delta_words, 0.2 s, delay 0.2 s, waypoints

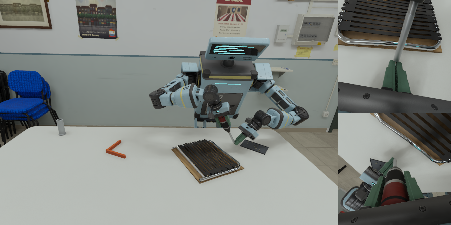R 316 460 966, 49 86 13, -83 42 36, 37. L 408 594 994, -70 69 -19, -27 0 96, 2. Base. Camera 654, 1 38 92, 100 -2 0

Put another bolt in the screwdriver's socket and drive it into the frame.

R right 4 up 3 tipnear 20 ccw 35 tipright 5 close 10 L down 1 close 2 B500500500
